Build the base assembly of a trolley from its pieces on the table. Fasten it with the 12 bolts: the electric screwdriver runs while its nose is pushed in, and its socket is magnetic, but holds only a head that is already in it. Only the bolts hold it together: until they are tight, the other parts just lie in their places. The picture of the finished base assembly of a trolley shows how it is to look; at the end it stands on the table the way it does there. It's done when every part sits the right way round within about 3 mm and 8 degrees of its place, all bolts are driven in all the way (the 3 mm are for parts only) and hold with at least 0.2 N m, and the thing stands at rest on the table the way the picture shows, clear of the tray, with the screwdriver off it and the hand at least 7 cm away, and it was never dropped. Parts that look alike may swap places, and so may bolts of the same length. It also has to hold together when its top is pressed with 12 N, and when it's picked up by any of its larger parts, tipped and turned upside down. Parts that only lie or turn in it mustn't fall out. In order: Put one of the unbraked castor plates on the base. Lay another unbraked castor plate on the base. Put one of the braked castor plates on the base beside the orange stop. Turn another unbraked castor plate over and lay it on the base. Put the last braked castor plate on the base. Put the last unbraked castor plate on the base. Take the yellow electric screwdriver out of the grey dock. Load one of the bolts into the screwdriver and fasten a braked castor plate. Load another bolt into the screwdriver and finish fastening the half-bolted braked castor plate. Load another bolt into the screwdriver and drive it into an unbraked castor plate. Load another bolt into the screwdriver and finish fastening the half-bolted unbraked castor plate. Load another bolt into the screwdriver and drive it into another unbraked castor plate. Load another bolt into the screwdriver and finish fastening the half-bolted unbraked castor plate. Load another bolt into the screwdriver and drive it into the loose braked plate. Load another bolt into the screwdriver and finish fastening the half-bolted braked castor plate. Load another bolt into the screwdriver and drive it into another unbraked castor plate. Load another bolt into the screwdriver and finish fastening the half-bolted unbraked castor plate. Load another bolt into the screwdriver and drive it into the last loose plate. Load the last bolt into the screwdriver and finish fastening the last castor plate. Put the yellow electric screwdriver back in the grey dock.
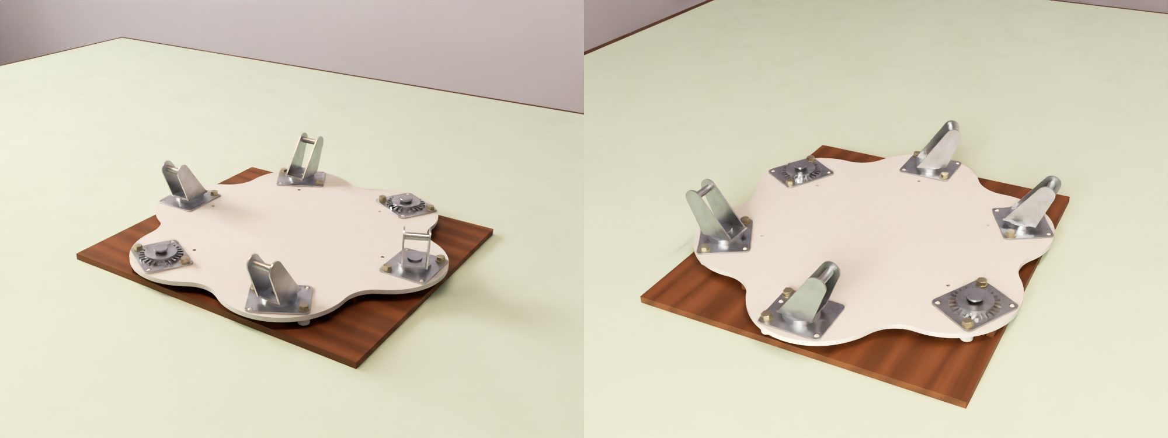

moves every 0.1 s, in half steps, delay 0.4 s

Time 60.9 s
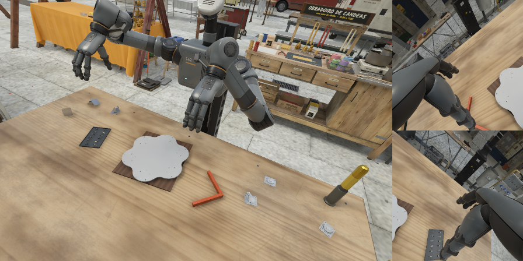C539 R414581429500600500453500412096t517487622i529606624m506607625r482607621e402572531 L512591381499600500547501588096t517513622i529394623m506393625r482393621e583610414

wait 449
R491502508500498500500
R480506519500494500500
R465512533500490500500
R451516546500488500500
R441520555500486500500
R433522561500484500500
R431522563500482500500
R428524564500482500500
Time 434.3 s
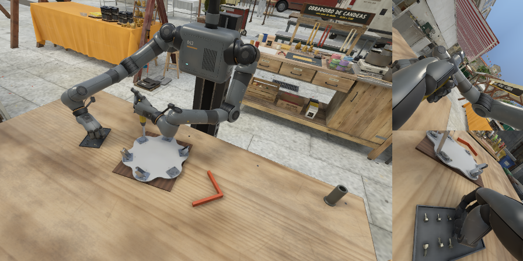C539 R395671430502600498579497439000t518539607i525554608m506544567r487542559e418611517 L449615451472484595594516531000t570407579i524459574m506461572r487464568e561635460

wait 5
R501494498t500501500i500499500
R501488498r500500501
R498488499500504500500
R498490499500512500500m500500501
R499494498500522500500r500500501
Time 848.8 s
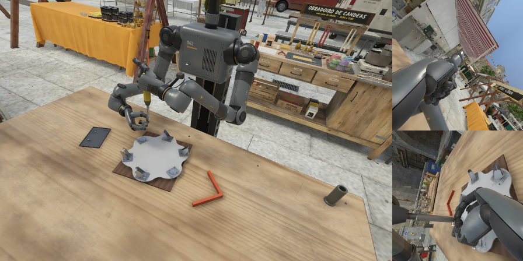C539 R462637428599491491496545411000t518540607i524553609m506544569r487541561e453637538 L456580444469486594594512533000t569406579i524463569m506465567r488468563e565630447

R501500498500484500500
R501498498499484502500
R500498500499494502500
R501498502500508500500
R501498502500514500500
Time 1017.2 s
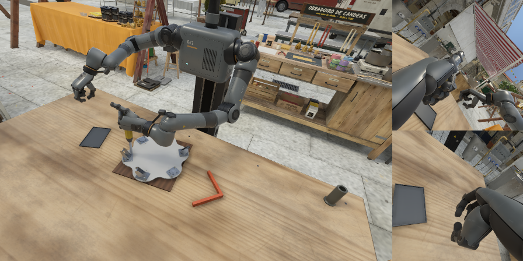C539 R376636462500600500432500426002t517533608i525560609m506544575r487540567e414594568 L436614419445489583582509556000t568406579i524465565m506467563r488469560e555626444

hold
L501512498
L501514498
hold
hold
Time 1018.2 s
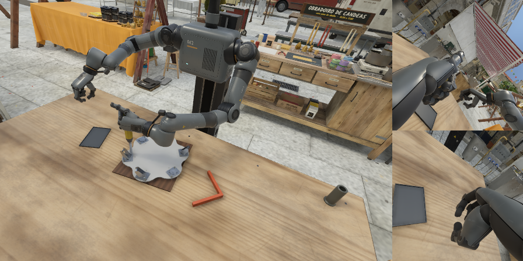C539 R376636462500600500432500426002t517533608i525560609m506544575r487540567e414594568 L436615419445489583582509556000t568406579i524465565m506467563r488469560e555626444

L503514497
hold
hold
Lm500497493
hold
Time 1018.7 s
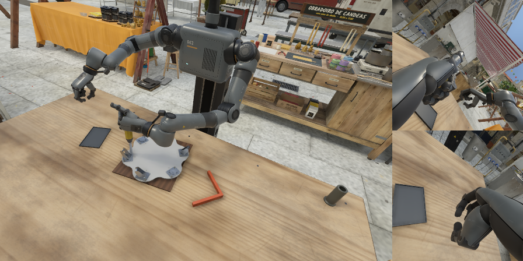C539 R376636462500600500432500426002t517533608i525560609m506544575r487540567e414594568 L436615419445489583582509556000t568406579i524465565m506467563r488469560e555626445

hold
hold
hold
hold
hold
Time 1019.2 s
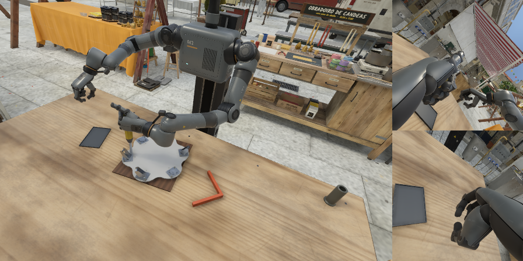C539 R376636462500600500432500426002t517533608i525560609m506544575r487540567e414594568 L436615419445489583582509556000t568406579i524465565m506467562r488469560e555626445

hold
Le462518549
hold
hold
hold
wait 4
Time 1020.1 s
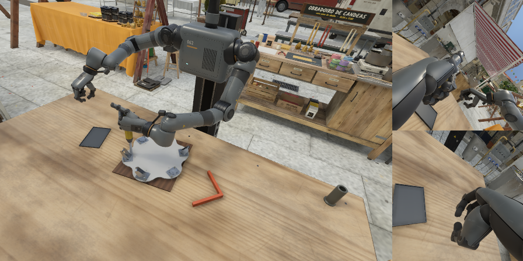C539 R376636462500600500432500426002t517533608i525560609m506544575r487540567e414594568 L436615419445489583583509556000t568406579i524465565m506467562r488469560e550628450

L501508496
L501500496e506498494
L501488496e513496483
L501478498e518492476
L502454499e523486465
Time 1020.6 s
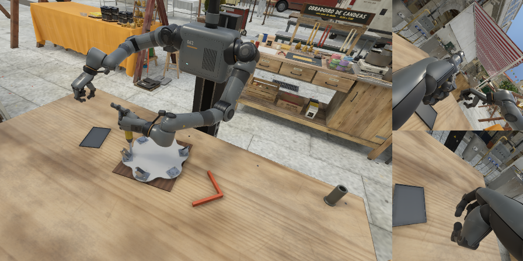C539 R376636462500600500432500426002t517533608i525560609m506544575r487540567e414594568 L436615419445489583583509556000t568406579i524465565m506467562r488469560e550628450

L504432501e529478454
L515422498500498500500e538482459
L531422493500492500500
L560440483498486499500e558510501
L587466476498480499500
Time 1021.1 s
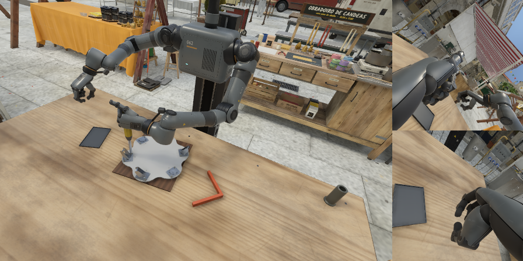C539 R376637461500600500432500426002t517533608i525560609m506544575r487540567e414594568 L436610418445487583583508556000t568406579i524466565m506468562r488469560e555626445

L601482470500476500500
L603490471499476502500
L603494471499476502500
L601496470500476500500
L599496472498476499500
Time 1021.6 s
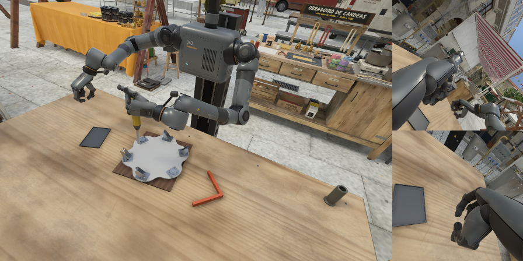C539 R376637462500600500432500426002t517533608i525560609m506544575r487540567e414594568 L448593414437488577576508564000t568406579i524466565m506468562r488469560e570626442

L601496470498476499500
L604498469500476500500
L603498471499476502500e563494555
L601498470498476501500
L601496470498476499500
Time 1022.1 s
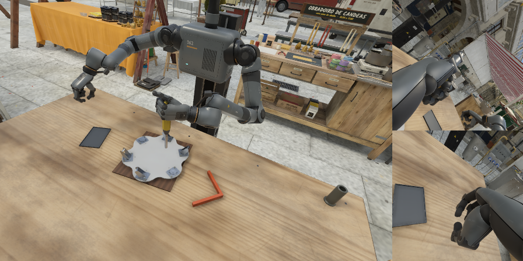C539 R376637462500600500432500426002t517533608i525560609m506544575r487540567e414594568 L478591405419487557557508582000t568406579i524465565m506468562r488469560e597629455

L601496472500476500500
L601496470500474500500
L601496470498474499500
L601496470498476499500
L604496469500476500500
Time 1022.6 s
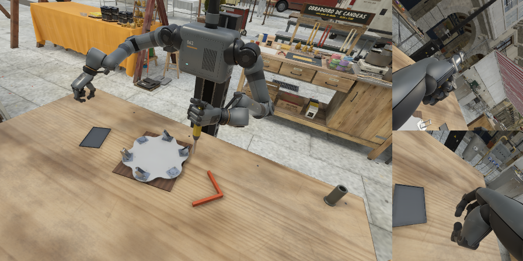C539 R376636462500600500432500426002t517533608i525560609m506544575r487540567e414594568 L503590397409487539538509592000t568406579i524465565m506468562r488469559e609628468

L601498470500474500500
L601500470500474500500
L599498470500476500500
L599498470498476499500
L599498472498474499500
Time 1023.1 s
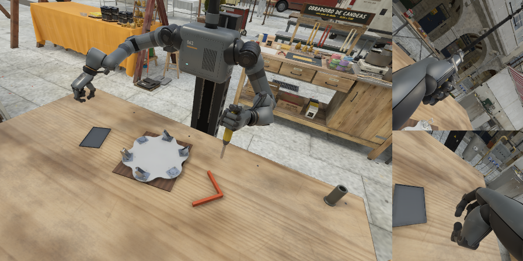C539 R376636462500600500432500426002t517533608i525560609m506544575r487540567e414594568 L531589388402487516515509598000t568406579i524465565m506468562r488469559e616626483

L597498471501474498500
L599496472501474498500e512490514
L599496472500474500500
L597494471500476500500
L597494471500476500500
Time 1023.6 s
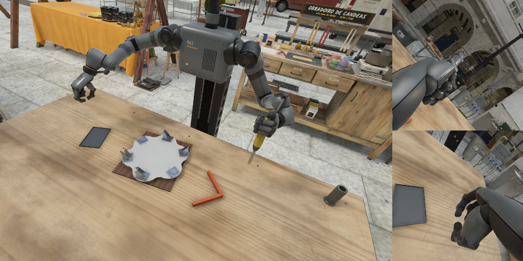C539 R376636462500600500432500426002t517533608i525560609m506544575r487540567e414594568 L558588379401486492491509599000t568406579i524465565m506468562r488469559e616626492

L596494473500474500500
L596496473500474500500e515488498
L596496473501474498500
L597494471501474498500
L597494471501474498500
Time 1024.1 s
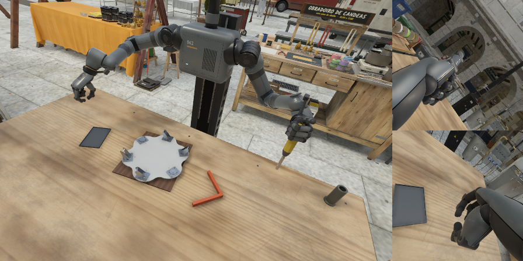C539 R376636462500600500432500426002t517533608i525560609m506544575r487540567e414594568 L586587370406486469468509594000t568406579i524465565m506468562r488469559e618624494

L597496471501474498500
L594496472500474500500
L594496472500474500500
L595492470501474498500e523478480
L588494472501476498500
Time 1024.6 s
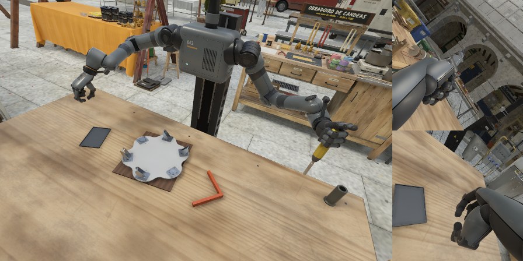C539 R376636462500600500432500426002t517533608i525560609m506544575r487540567e414594568 L614586361416486447446509584000t568406579i524465565m506468562r488469559e621622491

L580498476501478498500
L563502479500482500500
L547504483500486500500
L535510488502490499500
L528514492502492499500
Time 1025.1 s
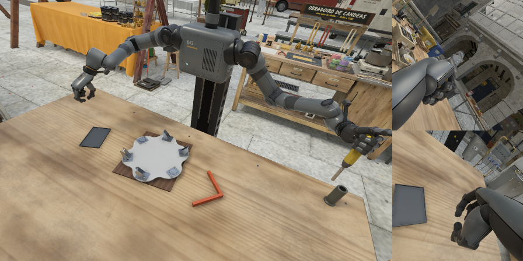C539 R376636462500600500432500426002t517533608i525560609m506544575r487540567e414594568 L640585352430486430428509569000t568406579i524465565m506468562r488469559e625618484

L518518497501494498500
L506522500
L500516500502498501500
L500506500
L500500500502500499500
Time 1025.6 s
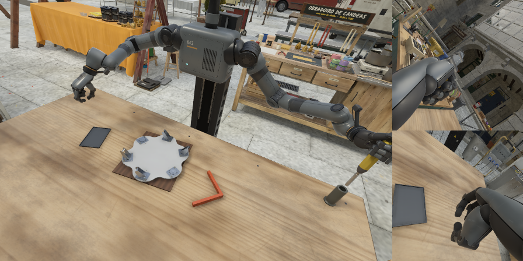C539 R376636462500600500432500426002t517533608i525560609m506544575r487540567e414594568 L654588348439486422421509560000t568406579i524465565m506468562r488469559e626617479

hold
hold
hold
hold
hold
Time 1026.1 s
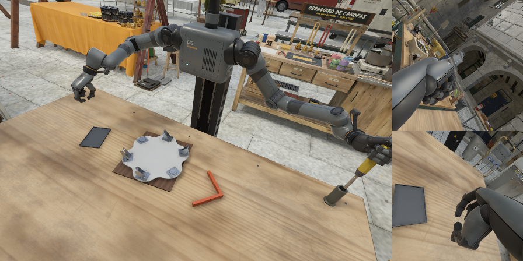C539 R376636462500600500432500426002t517533608i525560609m506544575r487540567e414594568 L655591347441486421420508559000t568406579i524465565m506468562r488469559e624619479

hold
L499502502
L499508502502500499500
L499512502
L499512502
L500514500501498498500
L498518499
L498522501
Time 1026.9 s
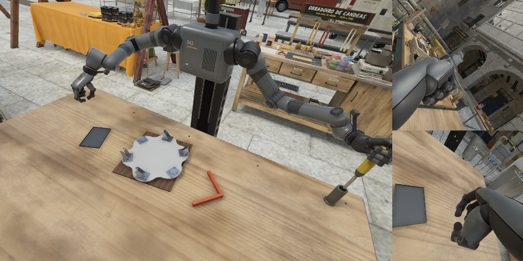C539 R376636462500600500432500426002t517533608i525560609m506544575r487540567e414594568 L655593347440487421420508559000t568406579i524465565m506468562r488469559e624619479

L499524502
L502534501
L500544500
L500542500
L498532499
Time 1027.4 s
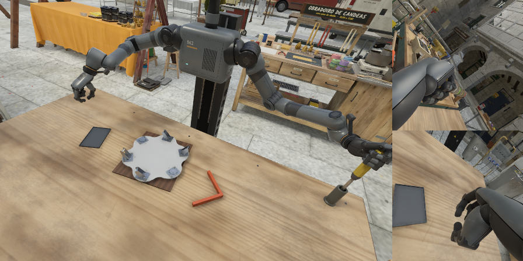C539 R376636462500600500432500426002t517533608i525560609m506544575r487540567e414594568 L655598347441487420419508558000t568406579i524465565m506468562r488469559e622621479

L498524501
L499516502
L499510502
L500502500
hold
